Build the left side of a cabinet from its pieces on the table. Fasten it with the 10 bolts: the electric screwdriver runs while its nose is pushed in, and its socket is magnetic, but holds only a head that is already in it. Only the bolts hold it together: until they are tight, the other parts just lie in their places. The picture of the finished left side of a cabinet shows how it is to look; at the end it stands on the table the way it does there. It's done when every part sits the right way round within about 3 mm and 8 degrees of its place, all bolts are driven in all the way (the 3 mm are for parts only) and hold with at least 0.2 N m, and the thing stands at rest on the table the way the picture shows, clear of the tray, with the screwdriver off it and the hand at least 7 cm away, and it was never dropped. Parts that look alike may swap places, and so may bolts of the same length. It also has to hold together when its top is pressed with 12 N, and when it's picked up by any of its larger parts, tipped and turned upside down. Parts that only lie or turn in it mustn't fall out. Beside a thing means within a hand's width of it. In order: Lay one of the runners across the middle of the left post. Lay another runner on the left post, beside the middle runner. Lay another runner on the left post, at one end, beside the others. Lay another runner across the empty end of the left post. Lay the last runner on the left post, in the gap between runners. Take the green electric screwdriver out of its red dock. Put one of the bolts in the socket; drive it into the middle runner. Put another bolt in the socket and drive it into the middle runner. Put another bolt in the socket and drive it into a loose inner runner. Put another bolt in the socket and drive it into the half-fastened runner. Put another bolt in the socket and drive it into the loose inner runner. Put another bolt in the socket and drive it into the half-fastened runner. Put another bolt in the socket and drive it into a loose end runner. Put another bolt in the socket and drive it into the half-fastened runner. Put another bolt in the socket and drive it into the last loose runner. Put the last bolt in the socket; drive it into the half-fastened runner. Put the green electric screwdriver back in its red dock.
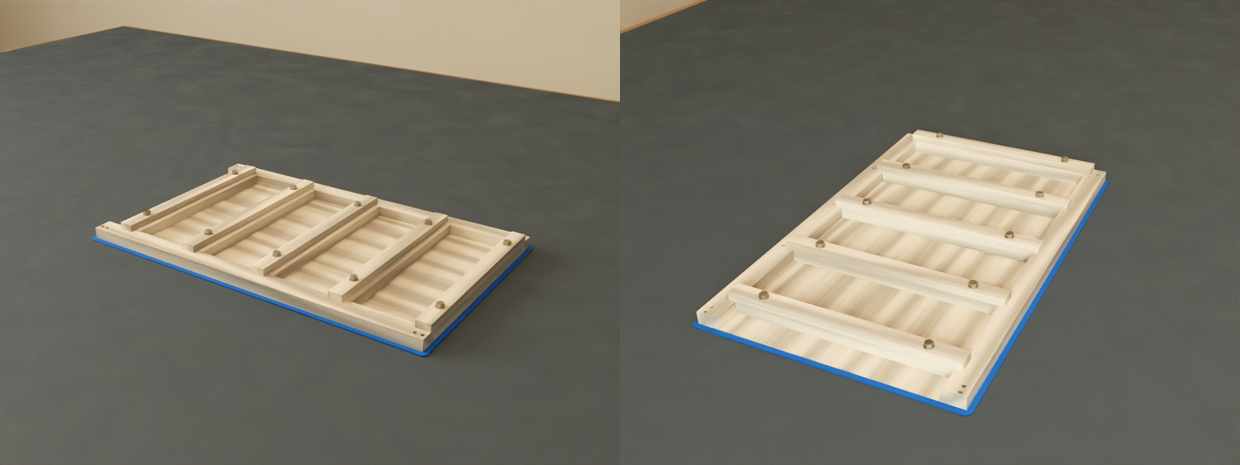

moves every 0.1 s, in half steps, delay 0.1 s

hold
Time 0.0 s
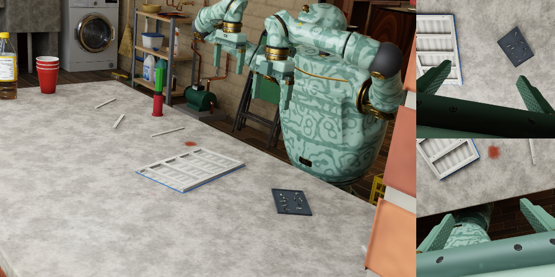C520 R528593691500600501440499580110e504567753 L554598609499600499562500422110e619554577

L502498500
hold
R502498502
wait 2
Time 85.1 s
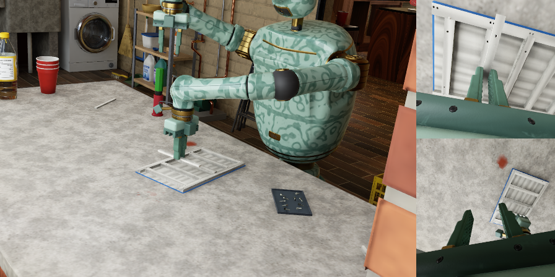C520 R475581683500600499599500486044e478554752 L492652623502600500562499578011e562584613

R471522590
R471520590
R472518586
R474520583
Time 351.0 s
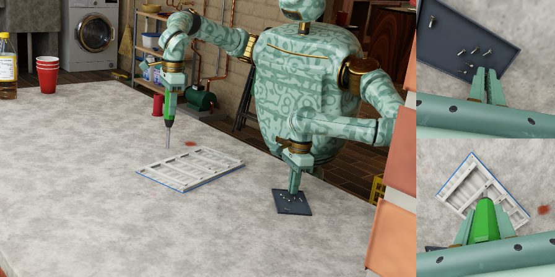C520 R483617629501600502468499595031e490557701 L578661594501600500475500597006e649602583

L502508502
L502502502500500500505
hold
hold
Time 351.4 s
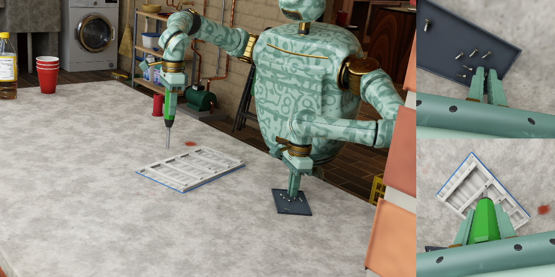C520 R483617629501600502468499595031e490557701 L578662594501600500476500597011e649603583

hold
hold
L500494500
L500484500500500500503
L506474502
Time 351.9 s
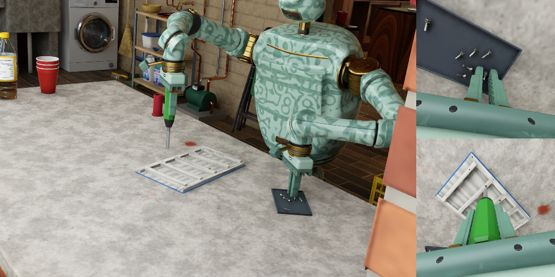C520 R483617629501600502468499595031e490557701 L578662594501600500476500597011e649602583

L516470505500500500497
L520474507
L518482505
L512490503
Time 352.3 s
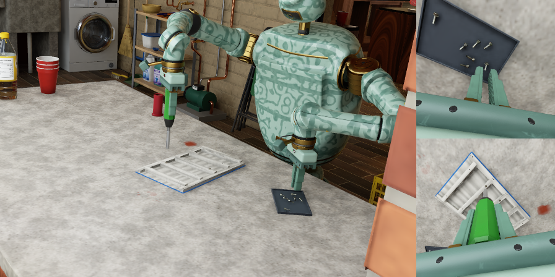C520 R483617629501600501468499595031e490557701 L581656595501600500476500597011e652599583

hold
hold
L500500500500500500503
hold
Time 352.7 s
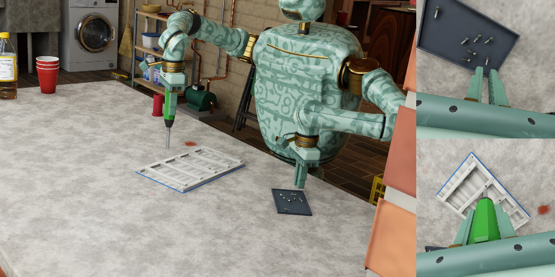C520 R483617629501600502468499595031e490557701 L582655595501600501476500597014e653599583

L500498502500500500497
hold
hold
L502500500
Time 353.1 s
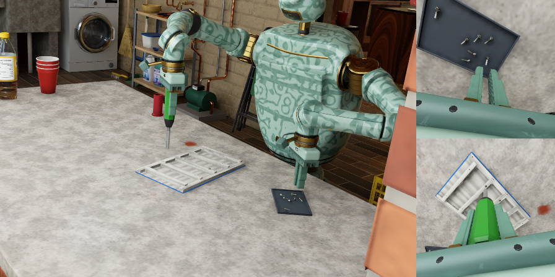C520 R483617629501600502468499595031e490557701 L582656595501600501476500597011e653599583

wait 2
L500498502500500500503
hold
L500498500500500500497
hold
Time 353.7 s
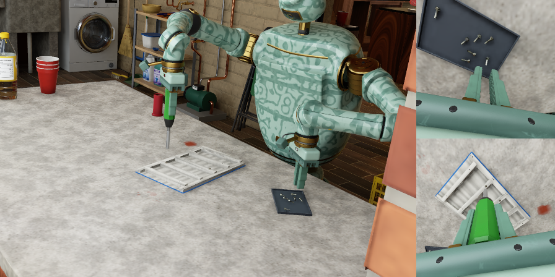C520 R483617629501600502468499595031e490557701 L582656595501600501476500597014e653599583

L502498502500500500497
hold
hold
hold
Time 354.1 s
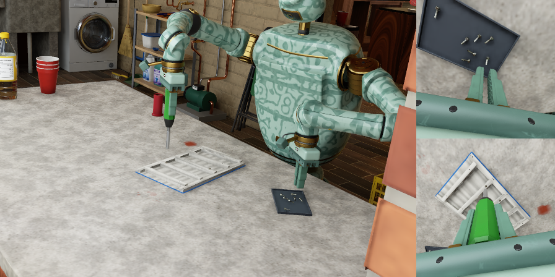C520 R483617629501600502468499595031e490557701 L582655595501600501476500597009e653599583

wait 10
L500502500
L498512500500498500500
L498522500498496500500
L498524498
L498522500500498502500
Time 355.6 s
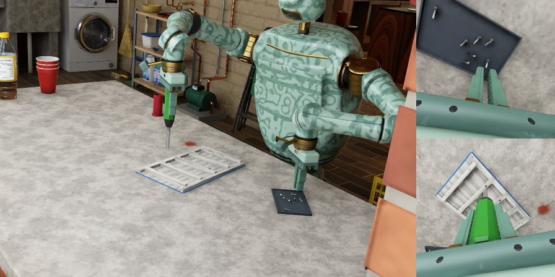C520 R483617629501600502468499595031e490557701 L581659595501600500474500597009e652601583

L500518502
L500512502
L500506500
hold
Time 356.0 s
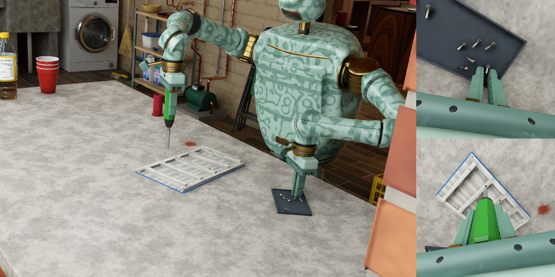C520 R483617629501600501468499595031e490557701 L581662595501600500474500597009e652602584

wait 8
L500500500
hold
L500500500500500500491
hold
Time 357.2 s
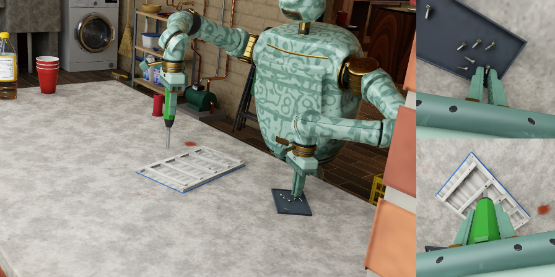C520 R483617629501600501468499595031e490557701 L581662595501600501474500597001e652602584

hold
hold
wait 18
L502496502
L500484502
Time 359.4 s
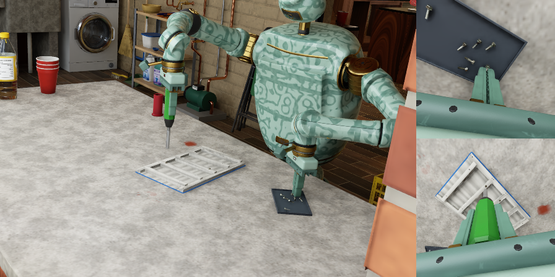C520 R483617629501600502468499595031e490557701 L581662595501600501474500597002e652602584

R504494502 L496468508502504504500
R512488503500498500500 L485454525513514515500
R526482505500496500500 L474450543523526527500
R552478507500492500500 L467464556530534537500
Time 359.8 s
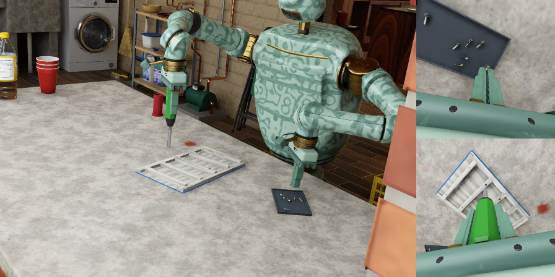C520 R486615629501600502466499594031e490556702 L578654600490599510485489598002e655600584

R573480510500486500500 L461480564532538544500
R583482512500484500500 L457486564533538550500
R587484514500484498500 L457486562529536555500
R589482515500484498500 L457486562527534559500
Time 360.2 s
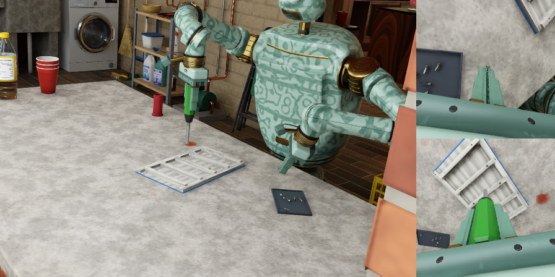C520 R503611632500600501456499590031e491551703 L568650613464585538522469592002e661604587

R589484515502484500500 L459484562525532559500
R589484511502484500500 L461484560521528561500
R591484509500484498500 L461484560519524565500
R591484511500484498500 L461482558517520567500
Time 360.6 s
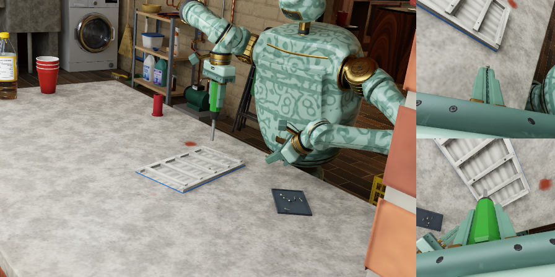C520 R523608635500600502445499584031e495547701 L558647627442555560556473578002e664612591

R587484514500484500500 L465484552515516563500
R587486514500484500500 L470488546513512555500
R585488512500486500500 L476492537508506546500
R573490510500488498500 L485498527506502532500
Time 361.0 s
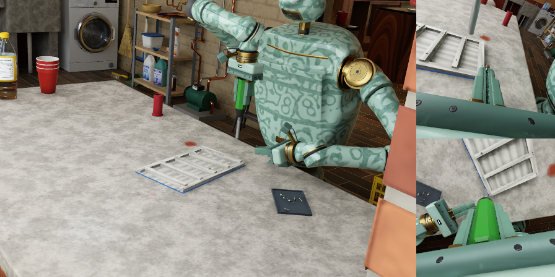C520 R542606638500600502436498577031e501544697 L551644637432522570571494571002e662626599

R557496509500490498500 L493502516505502518500
R542504508500492500500
R528510505500494500500 L500502502500500502500
R516514501
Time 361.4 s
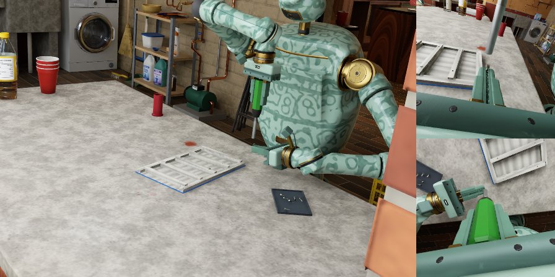C520 R552607639500600502431499572031e504545693 L550645639431515571571499570002e661630602

R506514502
R500508502
L500498502
hold
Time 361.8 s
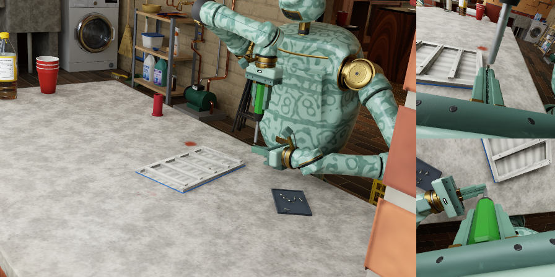C520 R553609639500600502431499572031e504546692 L550645639431515571571499570002e661630602

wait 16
R500502500
R498506500
R498506500
R500504502
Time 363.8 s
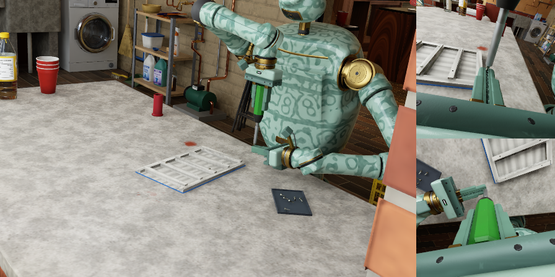C520 R552611639500600502431499572031e504547692 L550645639431515571571499570002e661630602

R502506502
R502506502
R500506502
hold
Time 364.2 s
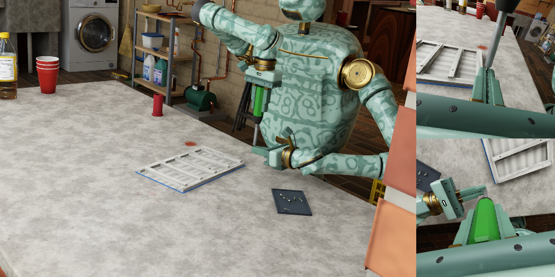C520 R552612639500600502431499572031e503547692 L550645639431516571571499570002e661630601

R500504502
hold
R502506502
hold
hold
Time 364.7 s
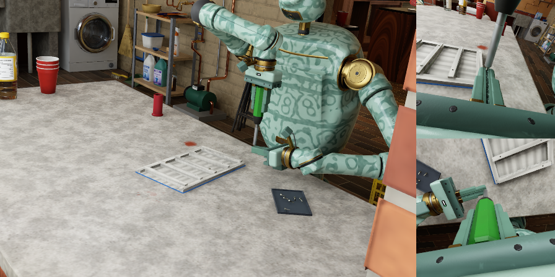C520 R552612639500600502431499572031e503547692 L550645639431516571571499570001e661630601

L500494502
hold
hold
hold
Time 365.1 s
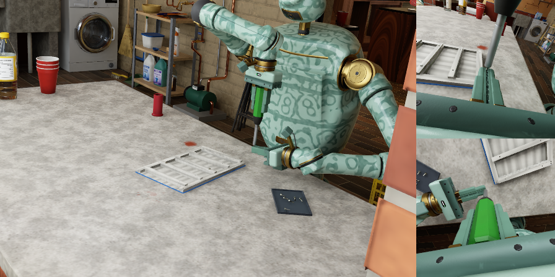C520 R552612639500600502431498572031e503547692 L550645639431516571571499570002e661630601

hold
hold
hold
R502498502
R500492502
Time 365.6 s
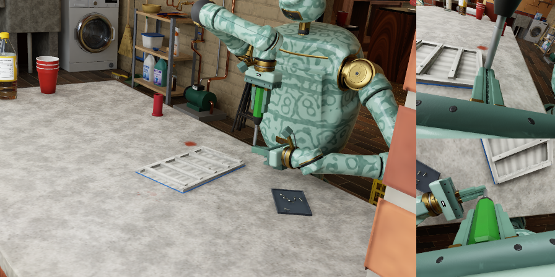C520 R552612639500600502431499572031e504547692 L550645639431516571571499570002e661630601

R500492500
R502494500
hold
hold
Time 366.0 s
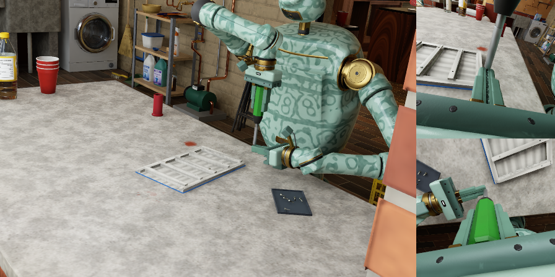C520 R552611639500600502431498572031e504547692 L550644639431515571571499570002e661630602

hold
hold
L500502500500500498515
L500502502500500498510
L500500502498500500500
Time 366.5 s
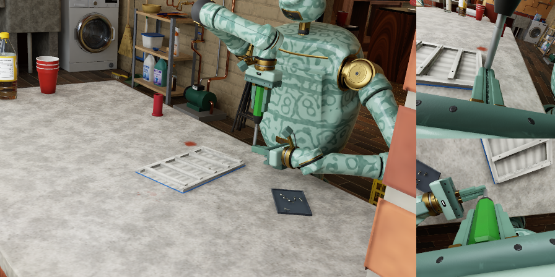C520 R552611639500600502431499572031e504547692 L550645639431515571571498570015e661630602

hold
hold
hold
R500496502
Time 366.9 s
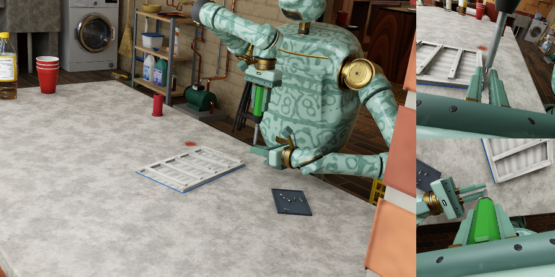C520 R552611639500600502431499572031e504547692 L550645639431516571571499570012e661630601

R500488502
R500480502
R500478500
R500480500
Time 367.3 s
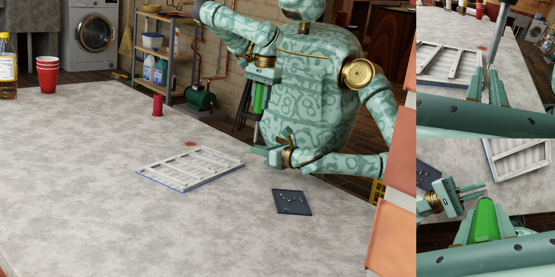C520 R552608639500600502431499572031e504545693 L550645639431516571571499570012e661630601

hold
hold
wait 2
R502496502
hold
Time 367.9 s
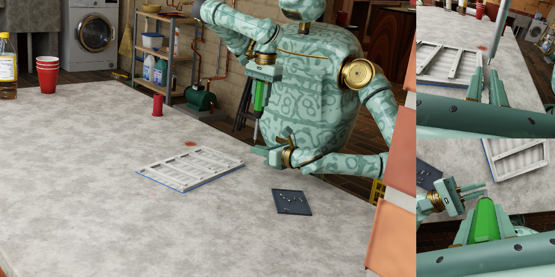C520 R552607639500600502431499572031e504545693 L550645639431516571571499570012e661630601

hold
hold
hold
hold
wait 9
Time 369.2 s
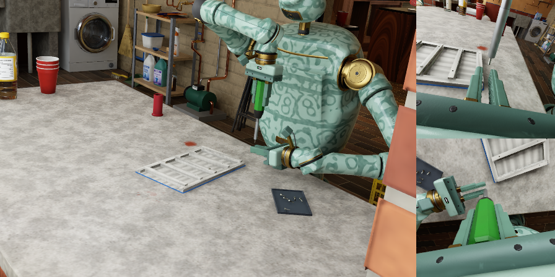C520 R552607639500600502431499572031e504545693 L550645639431516571571499570012e661630601

hold
hold
hold
hold
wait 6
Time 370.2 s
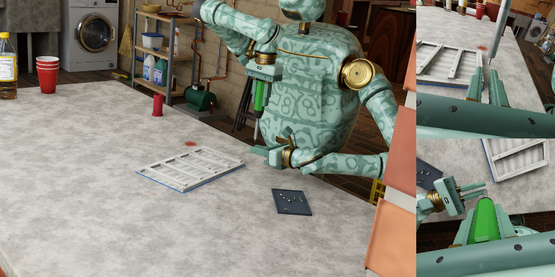C520 R552607639500600502431499572031e504545693 L550645639431516571571499570012e661630601

R496494498500502500500 L506500496
R486490493500504500500 L513500487500500500503
R467494482500508500500 L503504478496496492500
R446504471500514500500 L478510471487490479493
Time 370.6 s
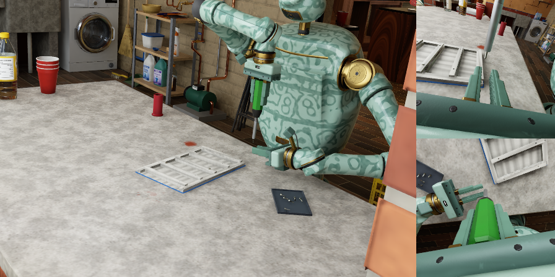C520 R549606637500600502433499575031e504545694 L552645636431518570571498571015e662628601

R432512463500518500500 L452514470478484469500
R426514458498520502500 L431514474474478463485
R426512456498520502500 L423514478474474463500
R424510454498520500500 L423514478472472465500
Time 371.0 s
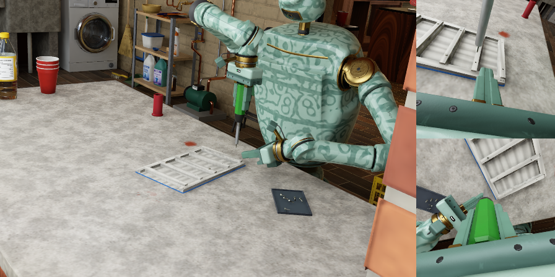C520 R533609627501600502445499584031e502548693 L538649630430547553558495581000e649621591

R423512452498520500500 L435518477474474471500
R421512452500522502500 L449526483479478479500
R426516454500520502500 L469528490487484489500
R428520456498520502500 L488524497
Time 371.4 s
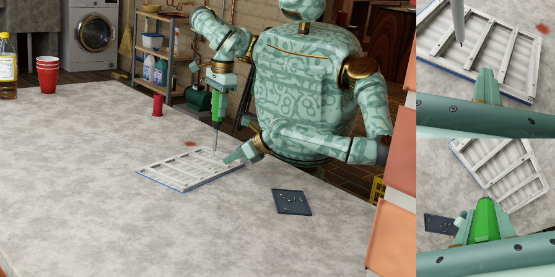C520 R515613616501600502459498591031e504554688 L526654626432565534543499590000e635621589

R442530463498516502500 L498516502
R461538476498510502500
R479536487498506502500 L502500502
R494526496
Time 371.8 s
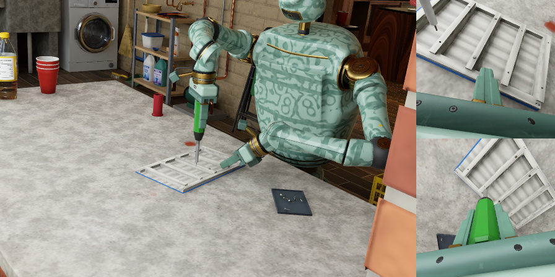C520 R506621610501600502468499595031e506562683 L526656626432565533543499590000e634622590

R502514500
hold
hold
hold
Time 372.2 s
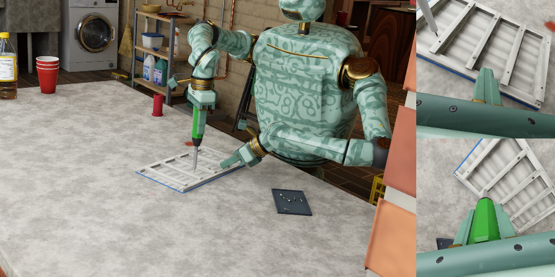C520 R506623610500600501468499595031e505563683 L526656626432565533543499590000e634622590

hold
hold
hold
hold
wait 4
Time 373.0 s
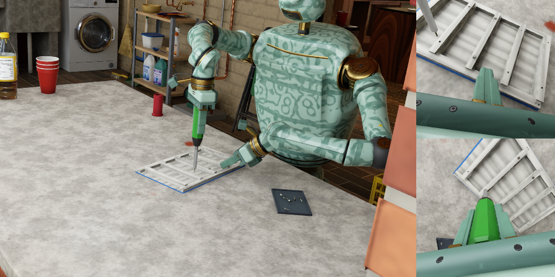C520 R506623610500600501468499595031e505563683 L526656626432565533543499590000e634622590

hold
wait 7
R502500502 L500504504
R504504502 L498510506
R506506502 L498512506
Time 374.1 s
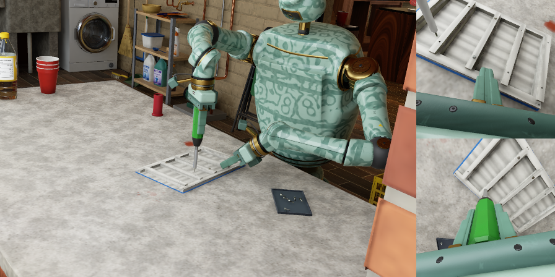C520 R506624610500600501468499595031e505564683 L526657626432565533543499590000e634622590

R506506502 L498512504
R504504502502500498500
L502504502
R500496500500500500500
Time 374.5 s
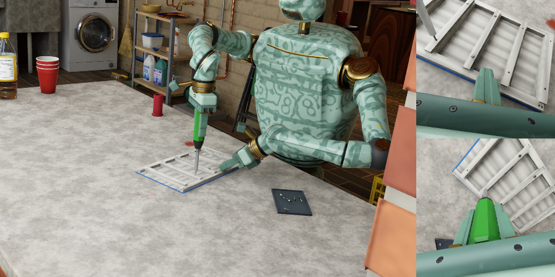C520 R507625610501600502468498595031e506565682 L525659627432565533543499590000e634623591

hold
hold
L500504500
hold
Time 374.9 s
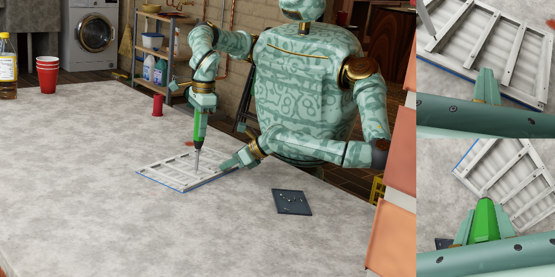C520 R507625610501600502468498595031e506564682 L525659627431565533543499590000e634623591

hold
hold
R500498502
R498498502
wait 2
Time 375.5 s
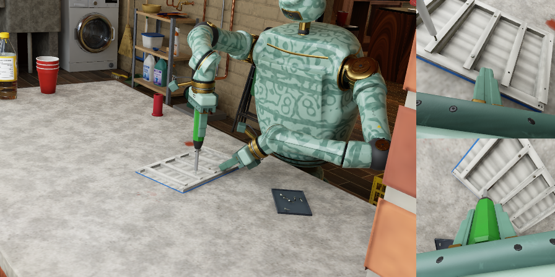C520 R506625610501600502468498595031e505565682 L525659627431565533543499590000e634623591

hold
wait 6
R502500500
R502506500
R500508502
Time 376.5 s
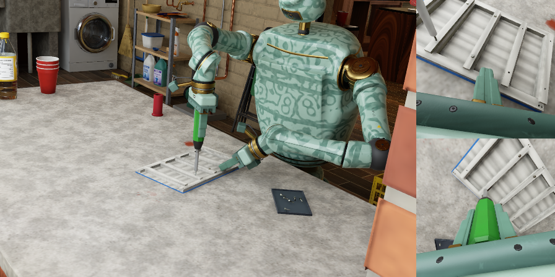C520 R507626610501600502468499595031e505565682 L525659627431565533543499590000e634623591

R500510502
hold
R500508500500500502500
hold
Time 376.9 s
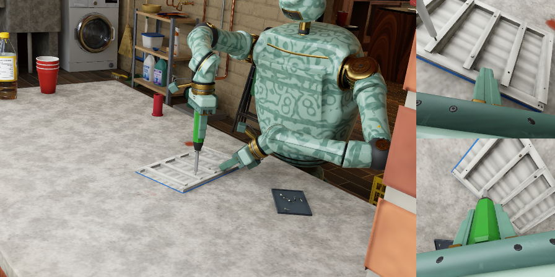C520 R507628610500600502468499595031e505566682 L525659627431565533543499590000e634623591

R500502502
R502502502
R500504500
R500506500
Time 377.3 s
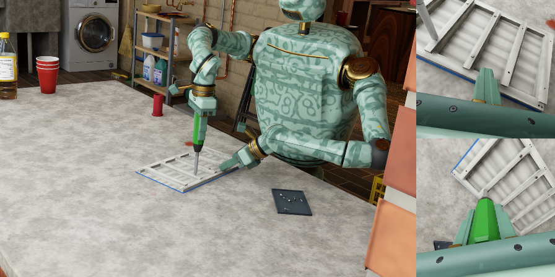C520 R507628610500600502468499595031e505566682 L525659627431565533543499590000e634623591

R500508500
hold
R500506500
R500508500
